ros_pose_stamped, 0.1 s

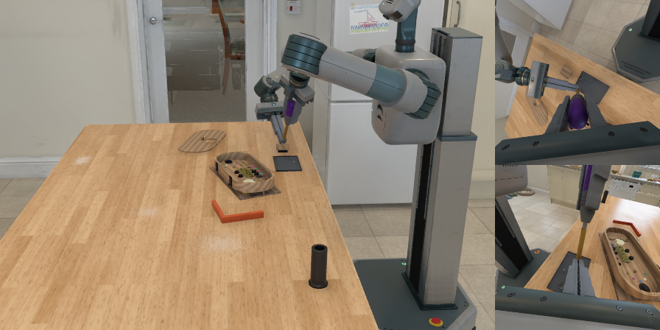R 445 -140 850, -20 79 -58, 97 25 0, 2. L 425 -68 961, 9 -50 -86, -57 68 -46, 34. Base. Camera 646 1947 1562, -3 -93 -36, -100 4 -1
right_pose: {position: {x: 0.4451, y: -0.1402, z: 0.8498}, orientation: {x: -0.543, y: -0.705, z: -0.280, w: 0.359}}
right_gripper: {position: 0.0020}
left_pose: {position: {x: 0.4251, y: -0.0676, z: 0.9611}, orientation: {x: 0.302, y: -0.915, z: 0.264, w: 0.036}}
left_gripper: {position: 0.0344}
base: {forward: 0.0000, left: 0.0000, turn_left: 0.000}

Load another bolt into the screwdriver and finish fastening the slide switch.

right_pose: {position: {x: 0.4451, y: -0.1391, z: 0.8514}, orientation: {x: -0.543, y: -0.704, z: -0.283, w: 0.361}}
right_gripper: {position: 0.0031}
left_pose: {position: {x: 0.4250, y: -0.0704, z: 0.9572}, orientation: {x: 0.302, y: -0.915, z: 0.264, w: 0.038}}
left_gripper: {position: 0.0244}
base: {forward: -0.0001, left: 0.0000, turn_left: 0.000}
